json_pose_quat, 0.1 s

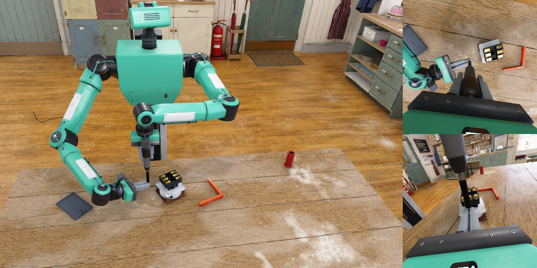R 576 -52 126, -42 87 -25, 90 44 0, 3. L 572 -44 289, -1 0 -100, 0 100 0, 34. Base. Camera 1636 -33 1166, -80 16 -58, 16 99 5
{"right": {"position": [0.576, -0.052, 0.126], "rotation": [0.521, -0.420, -0.668, -0.325], "gripper": 0.003}, "left": {"position": [0.572, -0.044, 0.289], "rotation": [0.006, 0.001, -1.000, -0.002], "gripper": 0.034}, "base": [0.000, 0.000, 0.000]}

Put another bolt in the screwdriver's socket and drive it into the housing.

{"right": {"position": [0.577, -0.052, 0.131], "rotation": [0.523, -0.419, -0.667, -0.326], "gripper": 0.000}, "left": {"position": [0.572, -0.043, 0.288], "rotation": [0.004, 0.002, -1.000, -0.003], "gripper": 0.025}}
